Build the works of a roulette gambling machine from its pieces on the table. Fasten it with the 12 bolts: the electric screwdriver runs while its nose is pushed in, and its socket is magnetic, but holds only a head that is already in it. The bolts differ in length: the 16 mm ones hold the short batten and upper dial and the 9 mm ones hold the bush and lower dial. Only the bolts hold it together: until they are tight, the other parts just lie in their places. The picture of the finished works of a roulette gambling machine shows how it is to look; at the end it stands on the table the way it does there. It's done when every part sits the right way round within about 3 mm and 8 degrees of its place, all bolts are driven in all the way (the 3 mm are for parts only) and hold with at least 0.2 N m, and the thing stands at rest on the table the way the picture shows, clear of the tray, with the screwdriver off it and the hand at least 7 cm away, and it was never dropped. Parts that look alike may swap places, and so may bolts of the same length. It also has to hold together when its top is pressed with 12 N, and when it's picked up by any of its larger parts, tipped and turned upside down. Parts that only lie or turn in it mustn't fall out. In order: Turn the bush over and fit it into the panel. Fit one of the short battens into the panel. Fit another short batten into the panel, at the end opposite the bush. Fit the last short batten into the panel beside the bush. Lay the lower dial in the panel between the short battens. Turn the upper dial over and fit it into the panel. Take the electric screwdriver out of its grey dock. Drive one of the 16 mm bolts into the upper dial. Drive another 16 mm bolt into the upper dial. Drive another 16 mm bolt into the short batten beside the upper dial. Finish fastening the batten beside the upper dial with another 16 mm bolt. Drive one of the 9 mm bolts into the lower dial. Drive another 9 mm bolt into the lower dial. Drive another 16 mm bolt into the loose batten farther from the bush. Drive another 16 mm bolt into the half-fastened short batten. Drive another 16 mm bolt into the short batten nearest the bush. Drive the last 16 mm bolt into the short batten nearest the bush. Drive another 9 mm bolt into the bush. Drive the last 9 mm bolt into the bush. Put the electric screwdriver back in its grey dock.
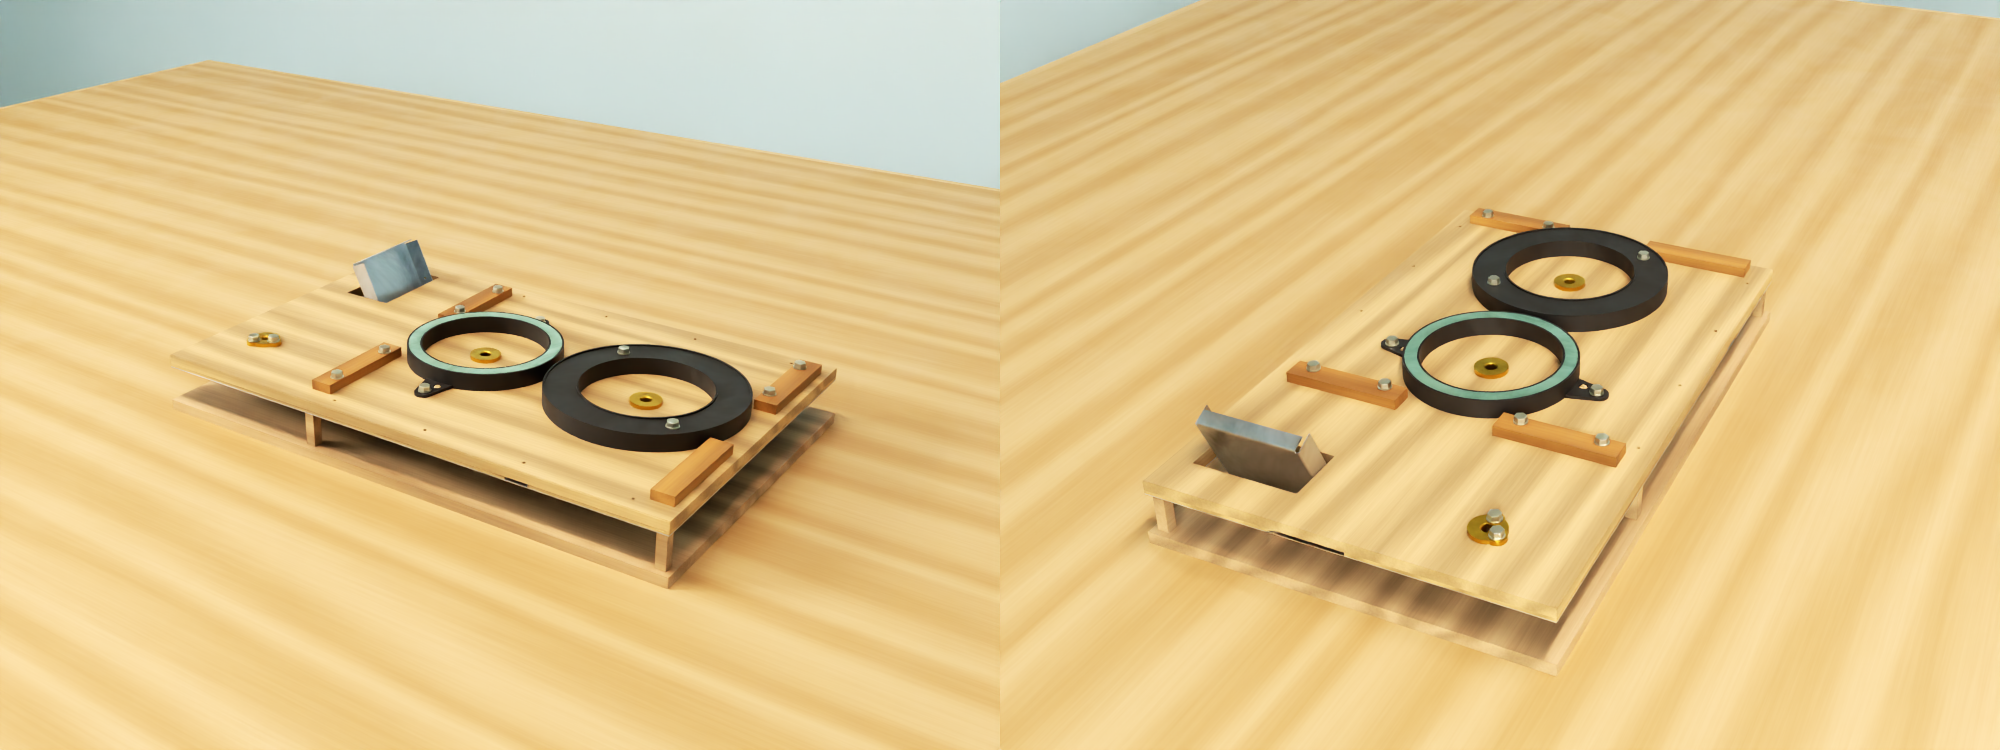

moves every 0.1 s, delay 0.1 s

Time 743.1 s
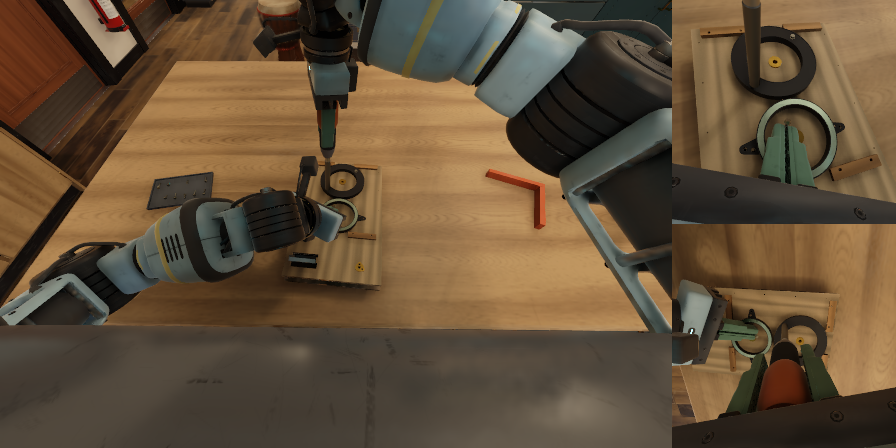C559 R492574342496600491471507595036e555534301 L495609324535574557586499448002e403590280

R498502502502468498500
R498501502502468499500
R498501502502468499500
R497501503502469499500
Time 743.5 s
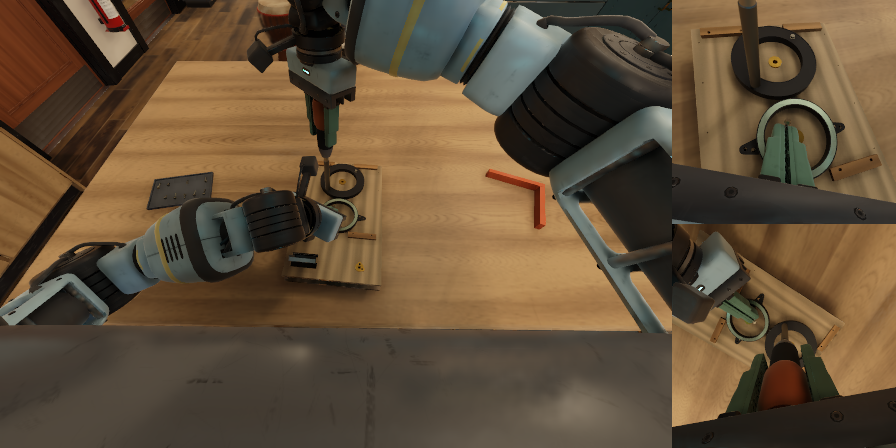C559 R491574341501600490425507566037e551533301 L495609324535575557586500448002e403590280

R498501502502469500500
R498501501502470500500
R498501502502471500500
R497501502502471500500
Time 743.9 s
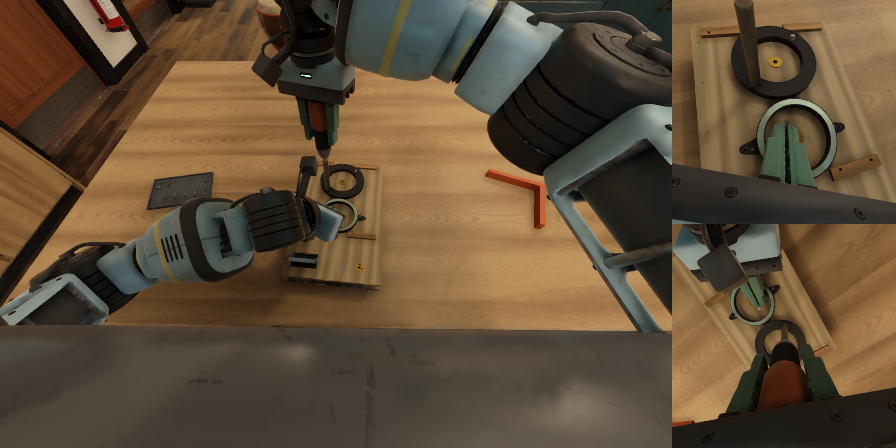C559 R490574341505600492406508532036e549533301 L495609324535575557586500448002e403590280

R497501502502471501500
R497501501502472501500
R497501501502473502500
R497501501501474502500
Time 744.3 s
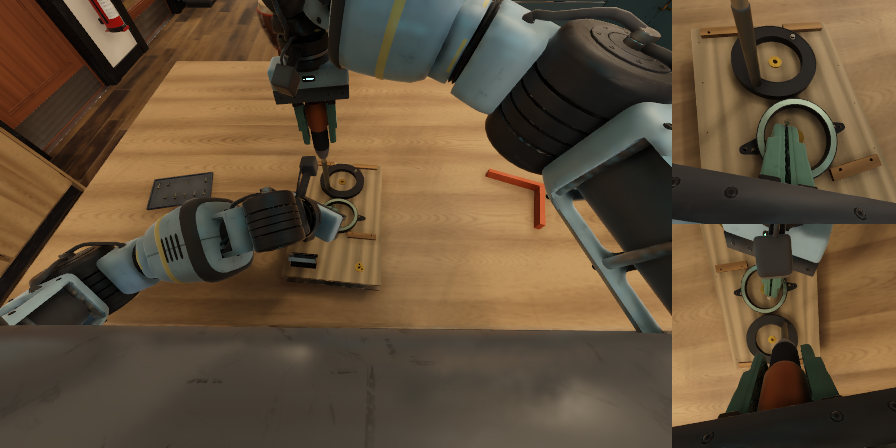C559 R490574340508600495401508490037e548532300 L495609324535575557586500448002e403590280

R497501501501475502500
R498501501501476502500
R498501501501476502500
R499501500501477502500
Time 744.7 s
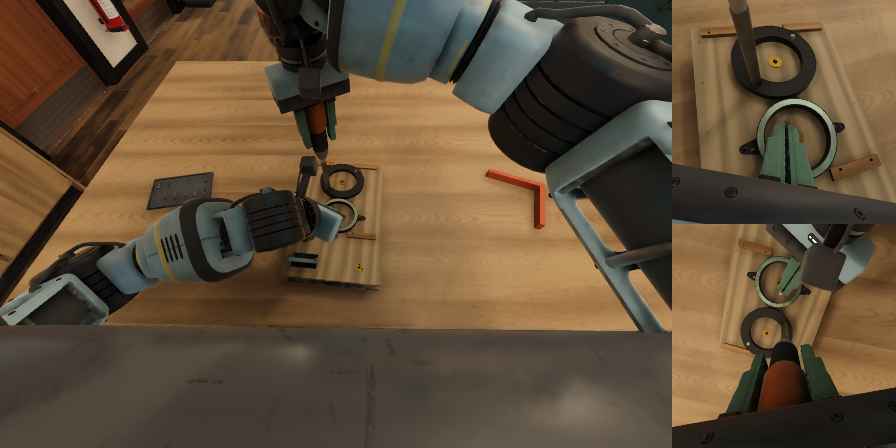C559 R490574339509600499413508450036e549532301 L495609324535575557586500448002e403590280

R499501500500478502500
R499502500500482501500
R498502501500491501500
hold
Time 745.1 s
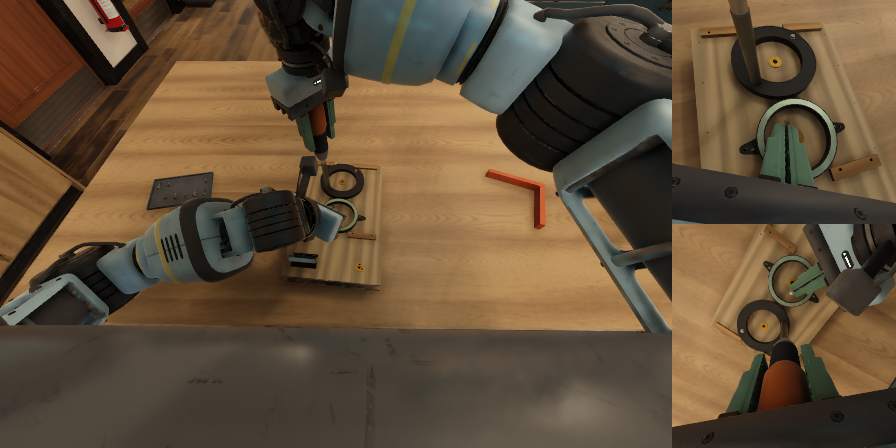C559 R490574339509600501425508434037e551531301 L495609324535575557586500448002e403590280

hold
hold
hold
hold
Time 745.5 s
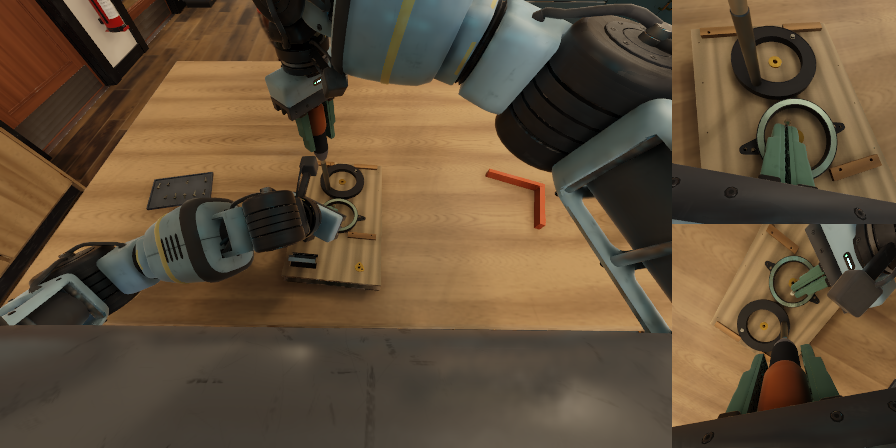C559 R490574339509600501425507434037e551531301 L495609324535575557586500448002e403590280

hold
R499503501500500502516
hold
hold
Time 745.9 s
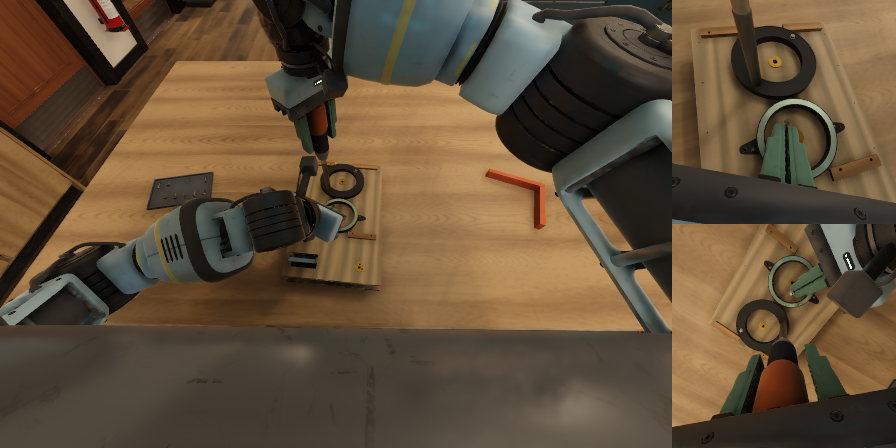C559 R490575339508600501426507434052e551532301 L495609324535575557586499448002e403590280

R499500502
hold
R499500501501508500500
R499500501502520500500
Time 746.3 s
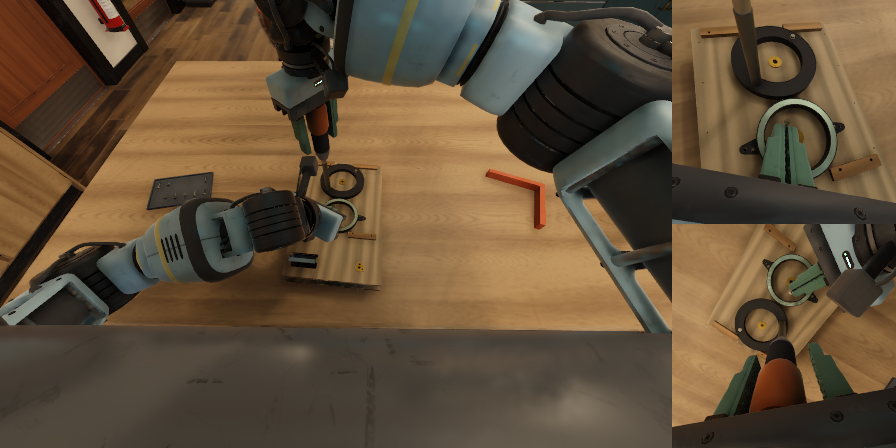C559 R494575338508600501423507437052e556533301 L500610323534575557586499449002e408591278

R499501501502527500500
R499501501502530500500
R499501501503532500500
R499501501503535501500
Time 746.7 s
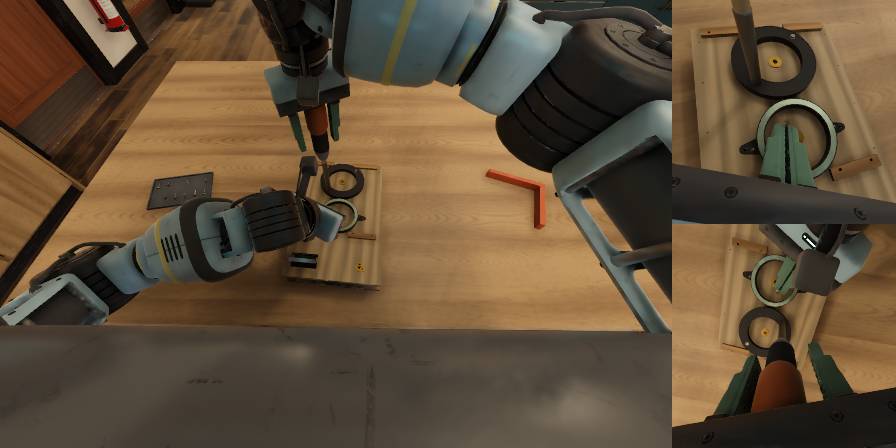C559 R494575338508600501403508477052e556533301 L500610323534575557586499449002e408591278

R499501501503537501500
R499502501503539500500
R498501502503541500500
R499501502504542501500
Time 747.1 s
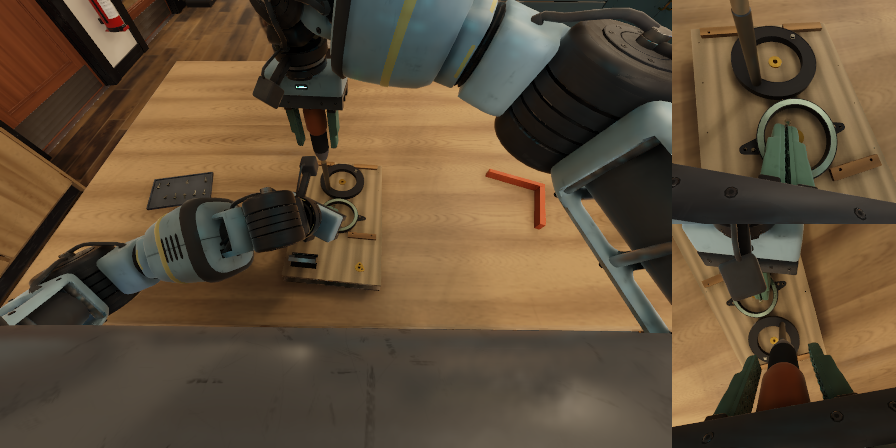C559 R493576338508600501407507536052e556533301 L500610323534575557586499449002e408591278

R499500502504544501500
R499501502504545501500
R498501503504547500500
R499502503504548500500
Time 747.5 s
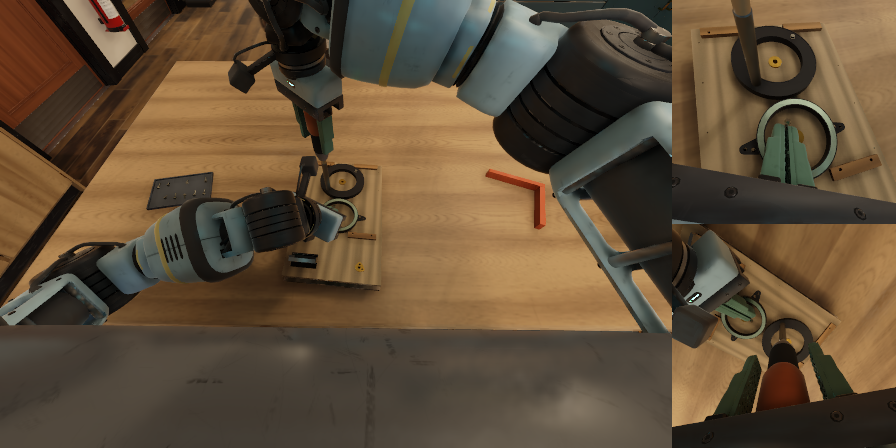C559 R493575339508600502452502587052e555533301 L500610323534575557586500449002e408591278

R499502503504548501500e500492499
R500501503504550501500
R501500502504550501500
R500501502504550501500
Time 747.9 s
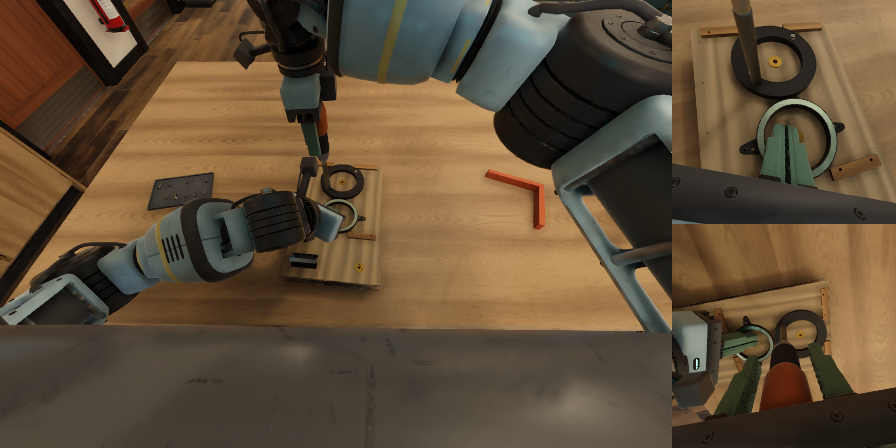C559 R492574344509600502525496597052e553530305 L499609328535575557586499449002e407589284

R500500503504551501500
R500501502504550500500
R501502502504550500500
R501501502504549500500
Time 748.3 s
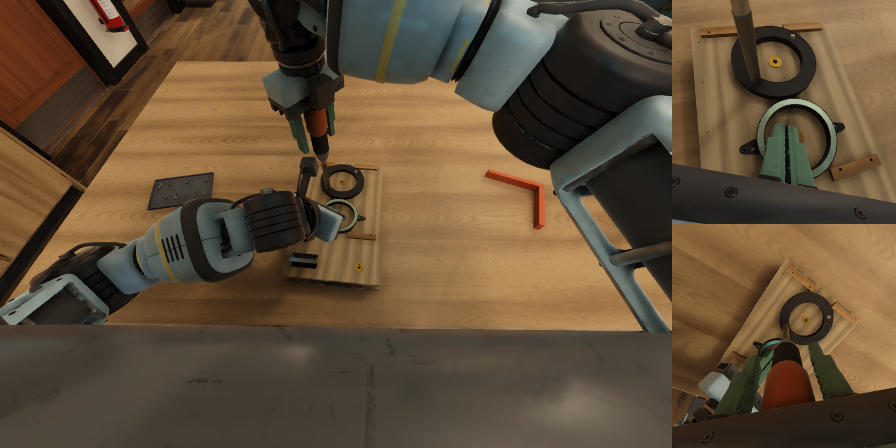C559 R492574344509600501585491552052e553530305 L499609328535575557586499449002e407589284

R501501502504548501500
R500501502504547501500
R501501502504546500500
R501501501504545500500
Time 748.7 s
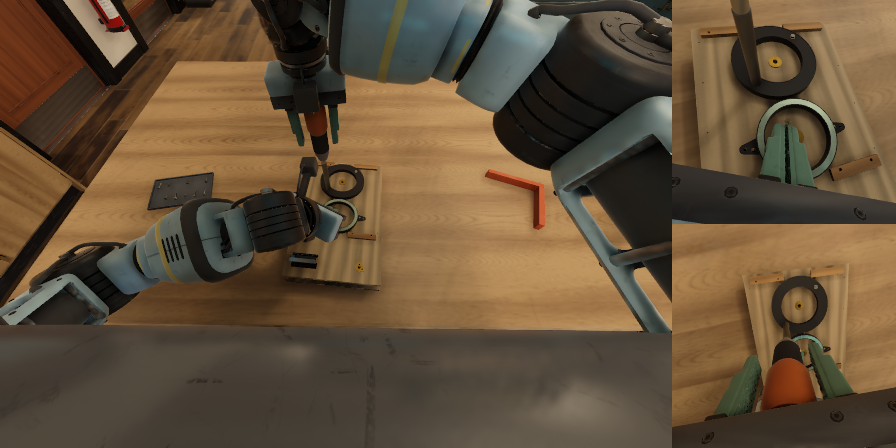C559 R493574344509600501596491475052e553530305 L499609328535575557586499449002e407589284

R501501500504543500500
R501501500503541501500
R500500500503539501500
R500500501503537500500
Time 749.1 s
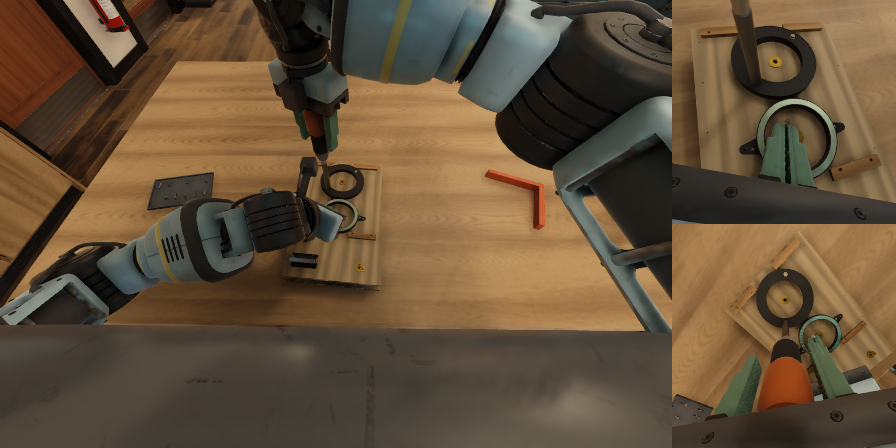C559 R493574344509600501569495428052e554530305 L499609328535575557586499449002e407589284

R501500501503535500500
R501501501503533500500
R500502501502530501500
R500502501502528501500
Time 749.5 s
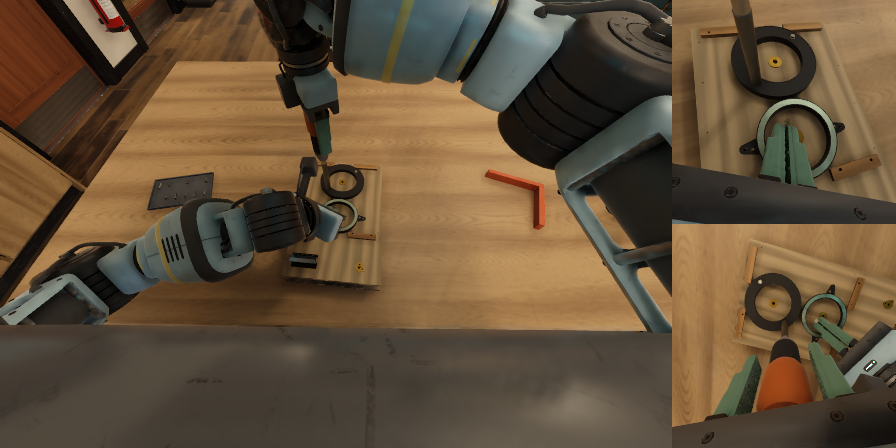C559 R494574344509600501525499403052e555530305 L499609328535575557586499448002e407589284

R500501501501519500500
hold
R500501501500501500500
hold
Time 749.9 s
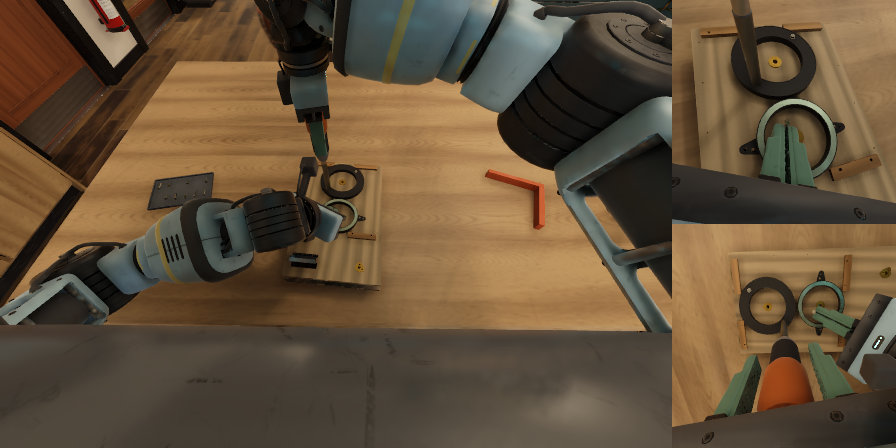C559 R494574344508600501508500400052e555530305 L499609328535575557586499448002e407589284

hold
hold
hold
hold
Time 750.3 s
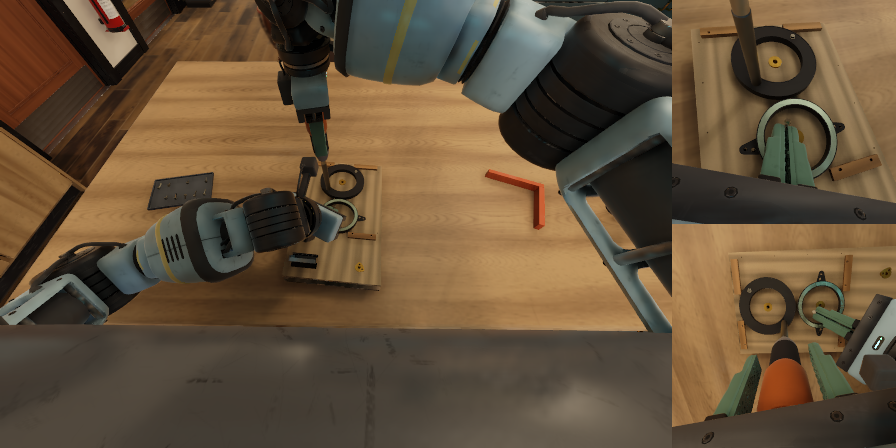C559 R494574344508600501509500400052e555530305 L499609328535575557586499448002e407589284

R500500501500500500460
R500500501500500500460
R499500501500500500460
R499501501500500500464
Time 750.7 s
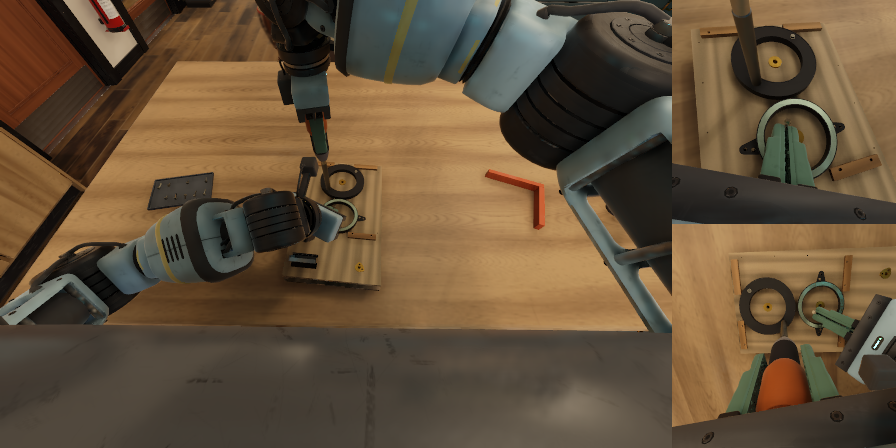C559 R494574343509600501509500400036e555530305 L499609328535575557586500448002e407589284

hold
hold
hold
hold
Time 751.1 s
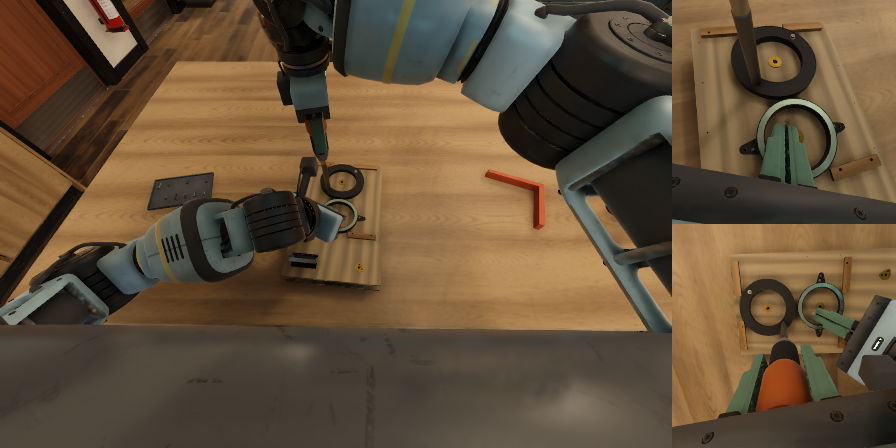C559 R494574343509600501509500400037e555530305 L499609328535575557586499449002e407589284

hold
hold
hold
R499500501500497502500
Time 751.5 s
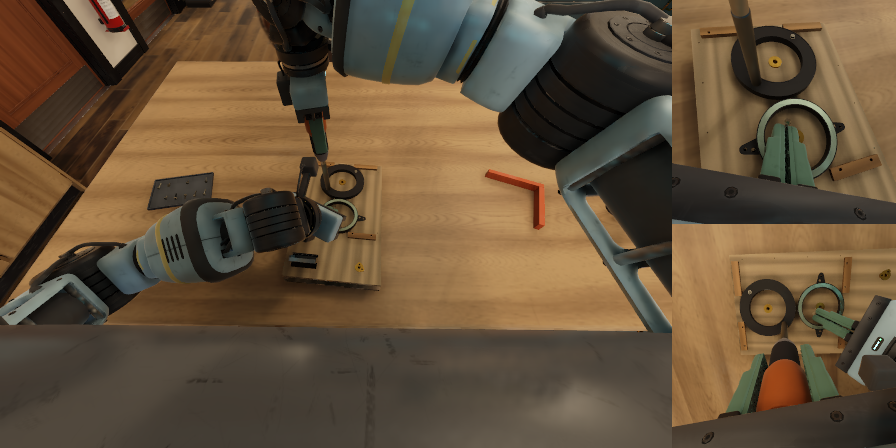C559 R494574343510599501509500400036e555530305 L499609328535575557586499449002e407589284

R499500501500489502500
R499500500500482502500
R499500500500479501500
R500500500499477501500
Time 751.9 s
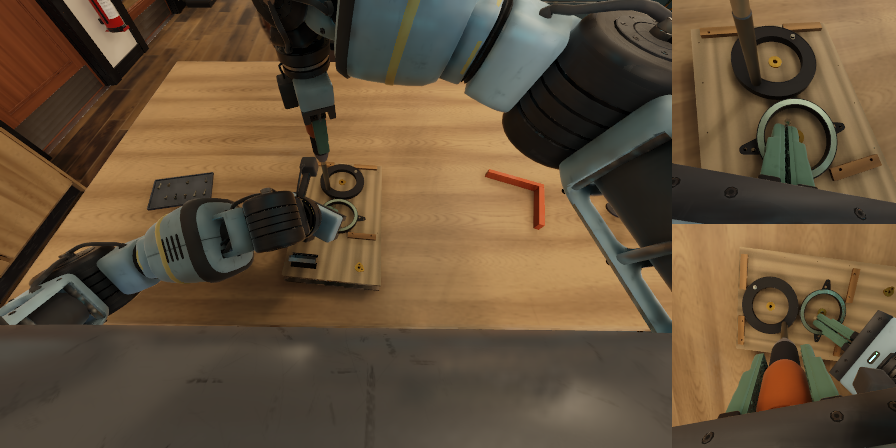C559 R494574343509600504531501405036e556530305 L499609328535575557586499449002e407589284

R500500499499476501500
R500500499499476502500
R500501499499475502500
R500502499499474501500
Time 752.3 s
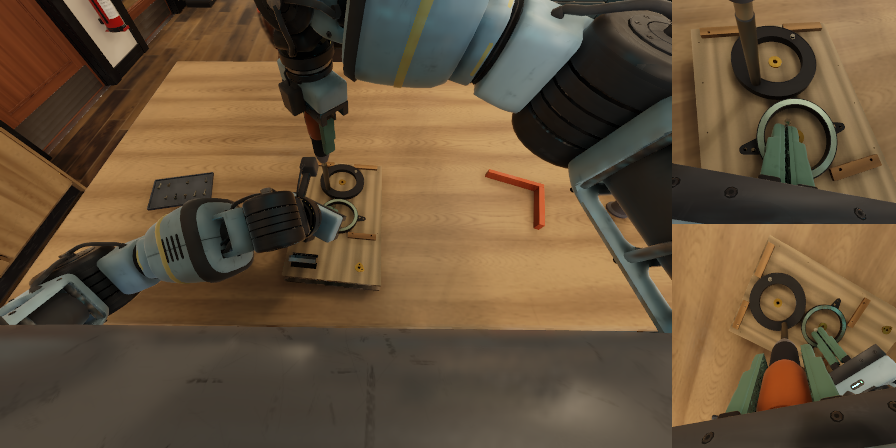C559 R495574342507600506564501423037e559530305 L499609328535575557586500448002e407589284

R499500499499473500500
R500500500498473501500
R501500501498472502500
R501500500498471502500
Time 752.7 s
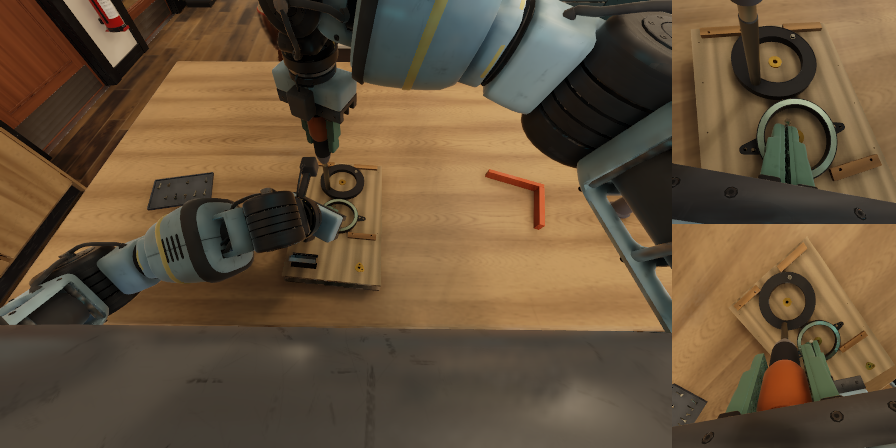C559 R495574342504600509590500456037e562530305 L499609328535575557586499448002e407589284

R500501500499471501500
R501501500499470501500
R501500501499469501500
R502500501498469501500
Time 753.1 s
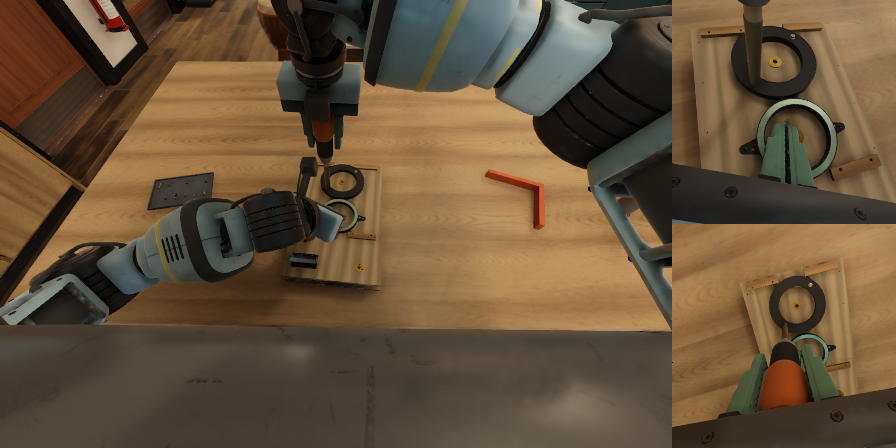C559 R496574342500600510600500500036e565531305 L499609328535575557586500449002e407589284

R501500501499468500500
R502500501498468500500
R502500502498468500500
R502500502498467500500
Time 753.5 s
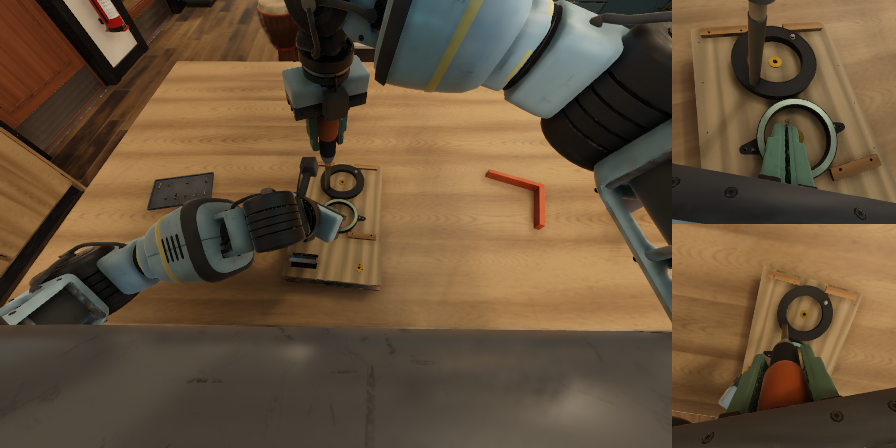C559 R497574343495600508585500553037e568532305 L499609328535575557586499448002e407589284

R502500502499467500500
R502501503499467499500
R502500503498467499500
R501501503499467499500
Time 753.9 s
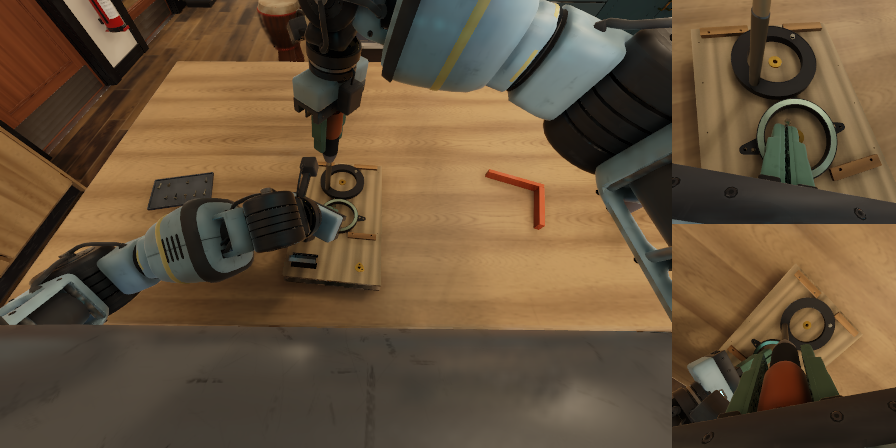C559 R497574343492600505553500585036e569533305 L499609328535575557586499448002e407589284

R501500504500467499500
R501500504500467499500
R501501505500467498500
R500501505501467498500
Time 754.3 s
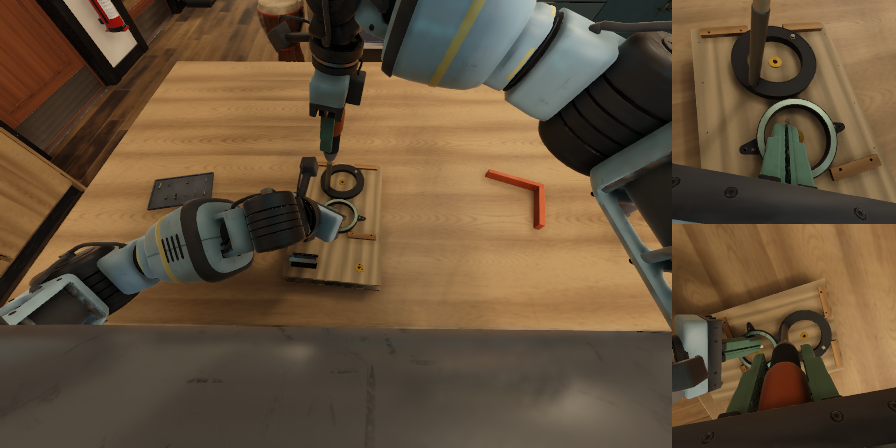C559 R497574344490599500506501600036e568533305 L499609328535575557586499448002e407589284

R500500505501466498500
R500500505501467499500
R500500505502468500500
R500501504502468500500
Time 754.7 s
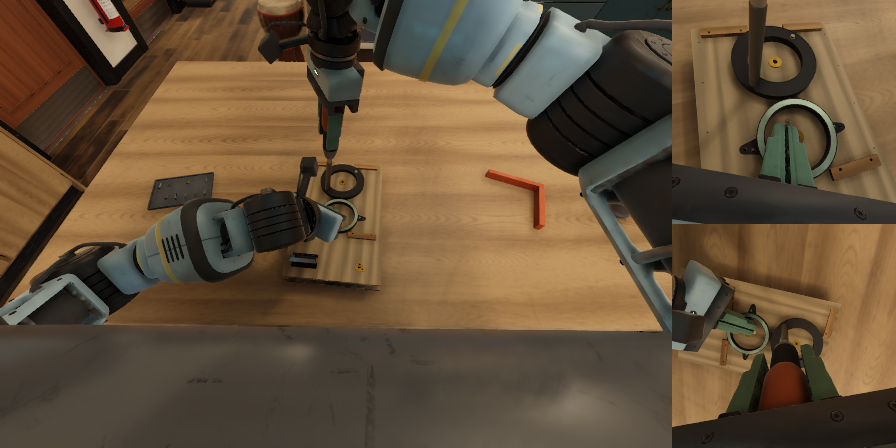C559 R497574345491599494451501587036e565533306 L499609328535575557586500449002e407589284

R499501504502468499500
R499501505502469499500
R498500505502470499500
R498500505502470500500
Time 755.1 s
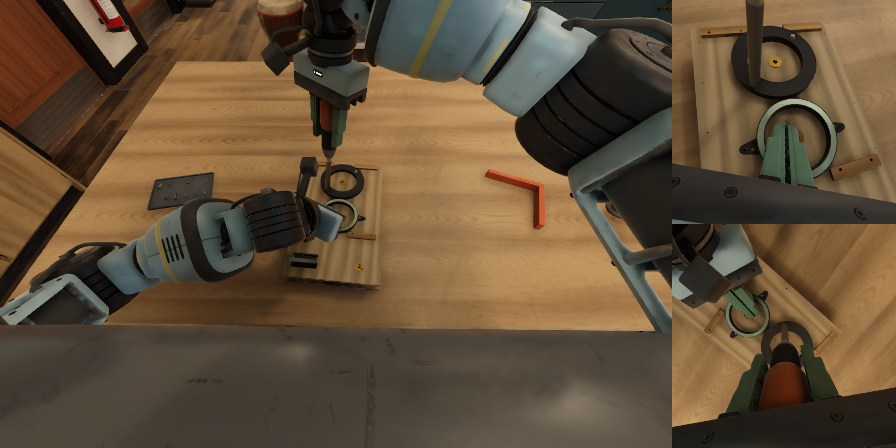C559 R496574345495599491420501560036e560533306 L499609328535575557586500449002e407589284

R498501504502471500500
R497501504503472500500
R497501504502472501500
R497501503502472501500
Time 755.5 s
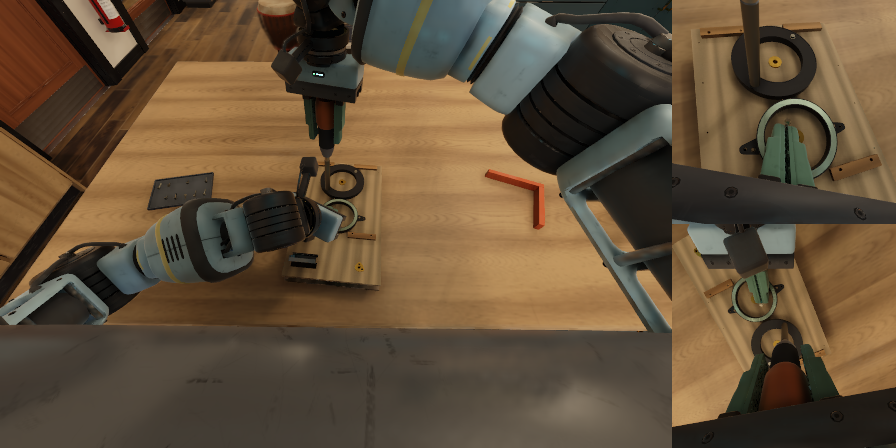C559 R496574346499600490402501520036e557532305 L499609328535575557586500449002e407589284

R497501503501473501500
R497501503501474501500
R497501503501475502500
R497501503502476501500
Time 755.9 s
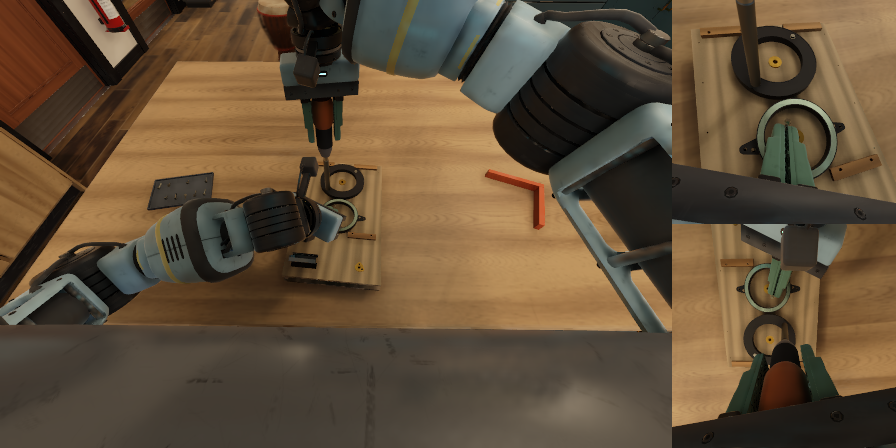C559 R495573345503599490402501480036e554532305 L499609328535575557586500449002e407589284

R497501502502476501500
R497501502502477502500
R496501502501479502500
R496501502501482501500
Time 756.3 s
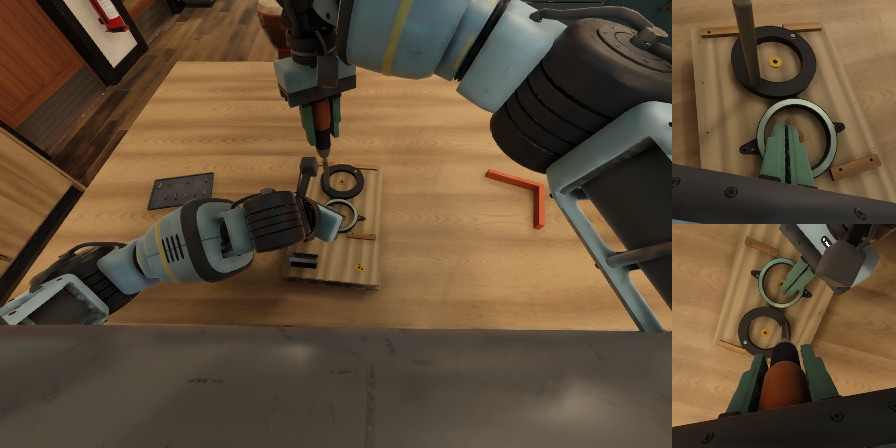C559 R495573345506600492415501448037e553531305 L499609328534575557586500449002e407589284

R496502501501490501500
hold
hold
hold
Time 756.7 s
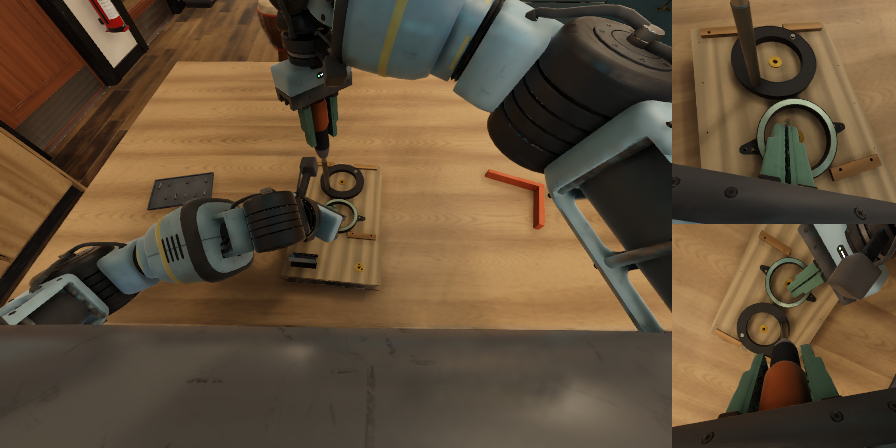C559 R494573345507600493420501440036e552531305 L499609328535575557586500449002e407589284

R498502502500500502500
hold
hold
hold
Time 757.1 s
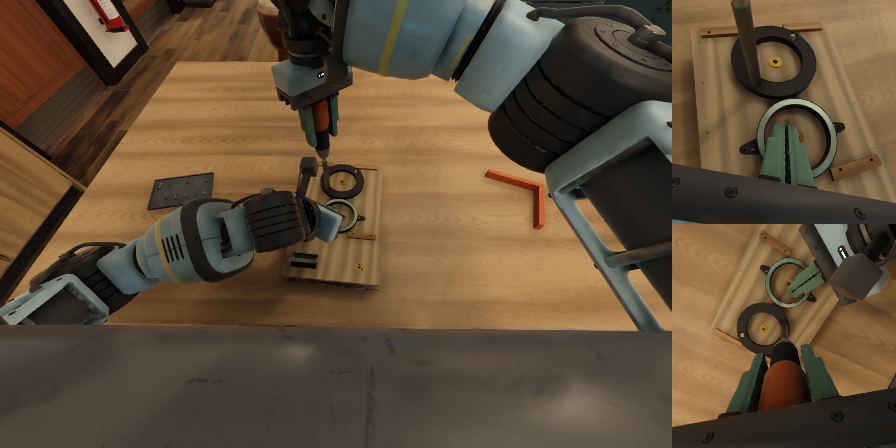C559 R494573345507600493420501440037e552531305 L499609328535575557586500449002e407589284

hold
R497503502501500502516
hold
R499502502
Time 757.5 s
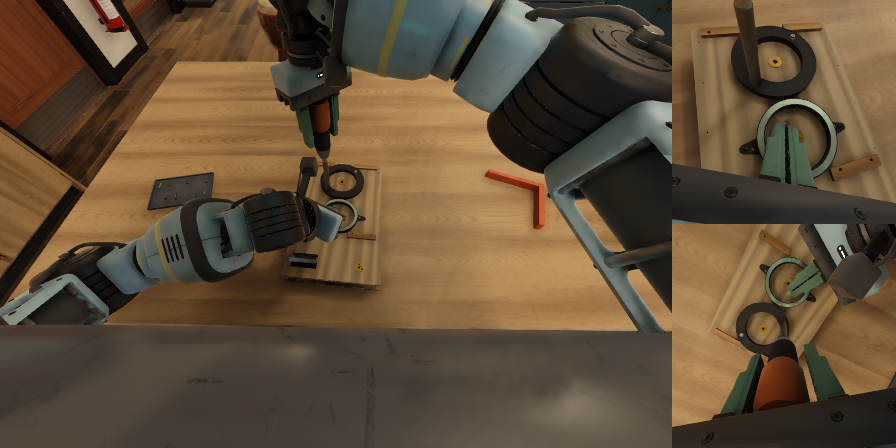C559 R494574345506600493421501439052e553531305 L499609328535575557586499449002e407589284

R500501502500501501500
R500501502500505500500
R499501501501515499500
R498500501501524499500
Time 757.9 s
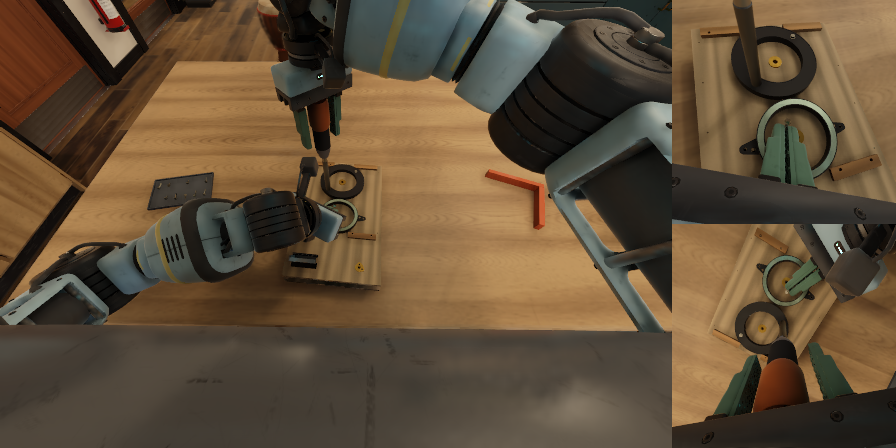C559 R494574345506600494414501448052e553531305 L499609328535575557586499449002e407589284

R499501501502529498500
R499501501502532498500
R498501501502534498500
R498501502502536498500
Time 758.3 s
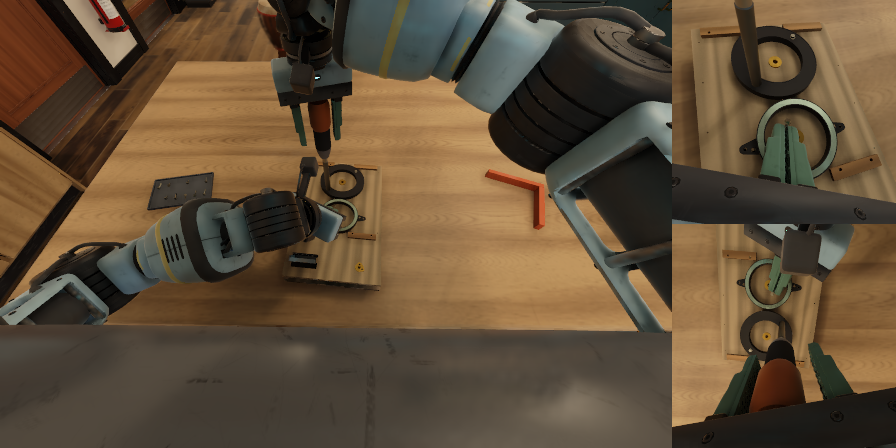C559 R493574345505600494400505501052e553531305 L499609328535575557586500449002e407589284

R498501502502538498500
R499501502502540498500
R499501502502542497500
R498501503502544497500
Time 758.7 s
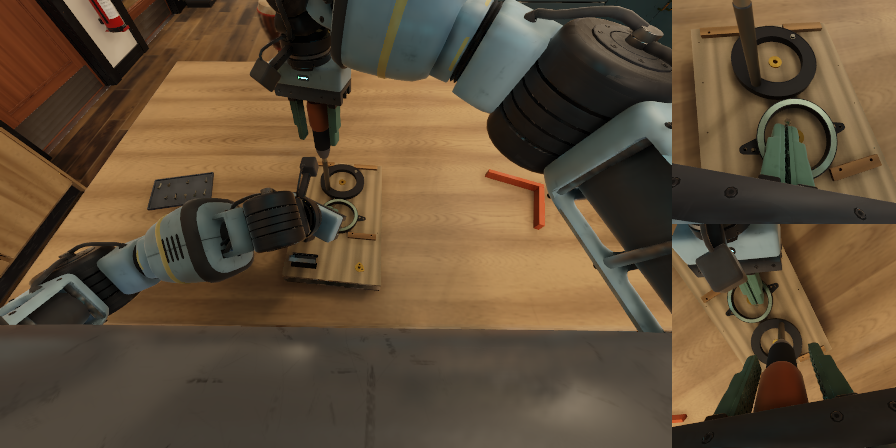C559 R493574345505600494415508552052e552531305 L499609328535575557586500449002e407589284

R498501502503545497500
R498501502503547497500
R499501503503548497500
R499501504503549497500
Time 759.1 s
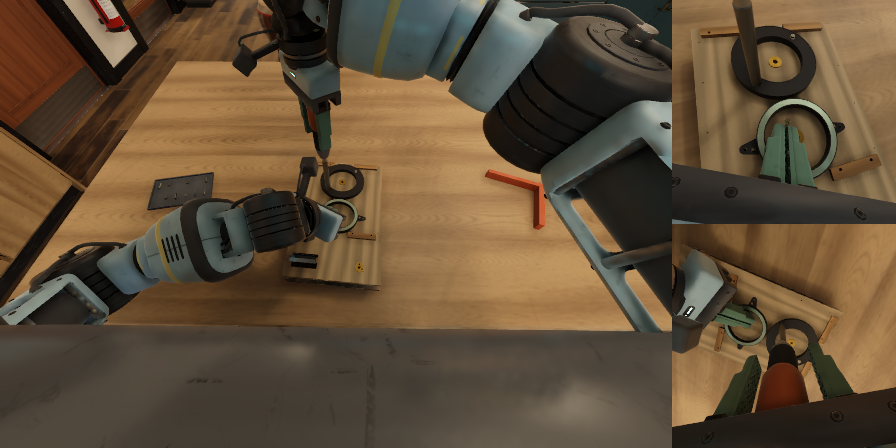C559 R492574346506600494470507595052e551531305 L499609328535575557586499449002e407589284

R500501504503549497500
R500501503503550497500
R501501502503550497500
R502501502503550497500
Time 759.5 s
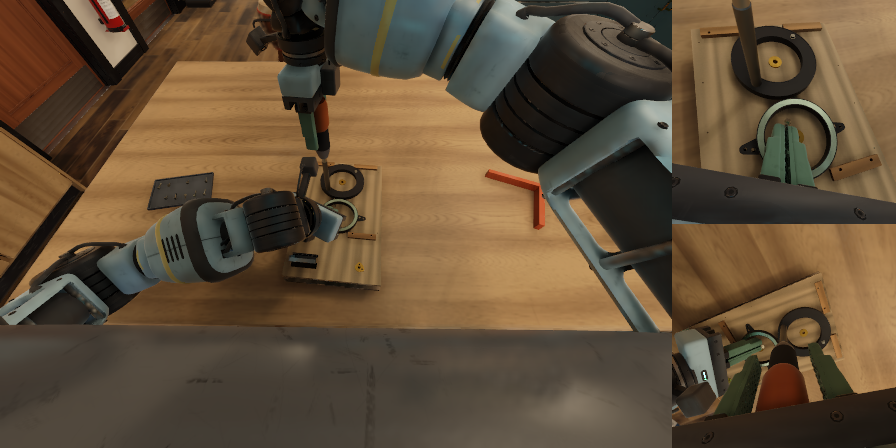C559 R492574347506600495544502590052e550530304 L499609328535575557586499449002e407589284

R502501503503551497500
R501501503503549497500
R501501503502549497500
R502501502502549497500
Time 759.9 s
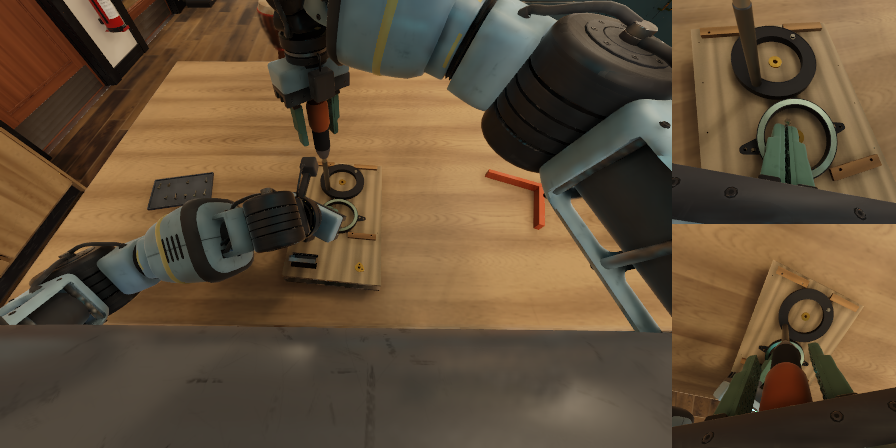C559 R493574347506600494594496534052e550530304 L499609328535575557586499449002e407589284

R502501501503547497500
R502501500503546497500
R502501500502545497500
R501501501502544497500
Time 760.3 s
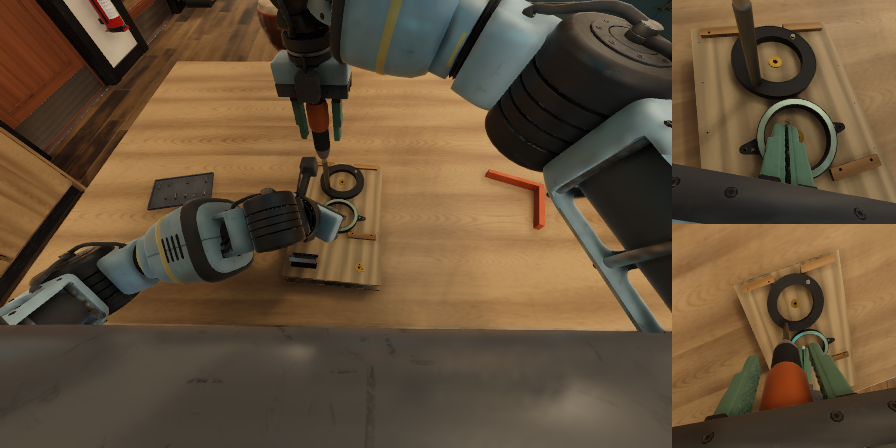C559 R495574347506600494590492457052e552530305 L499609328535575557586500449002e407589284

R501501501502542497500
R500501500502540498500e502496500
R500501500502538498500 Le500503498
R500501500502536497500
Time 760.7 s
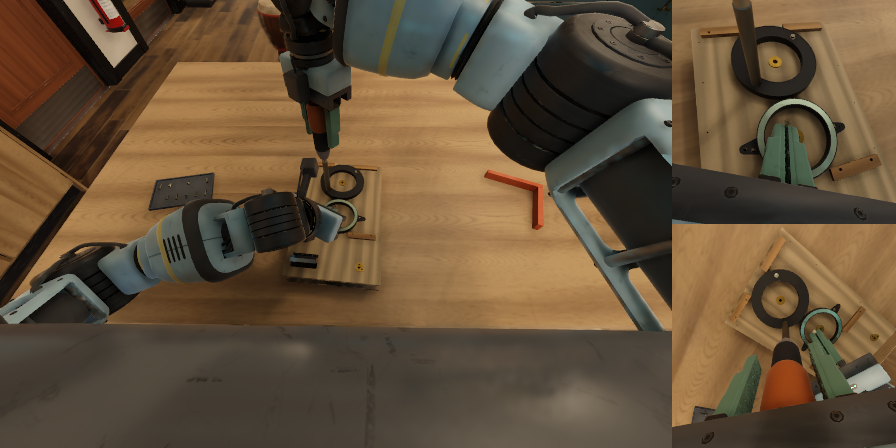C559 R495574347506600494556492417052e552530305 L499609328535575557586499449002e407589284

R500502500502534497500
R499499501502531498500
R500501501501529499500
R501501501501523499500
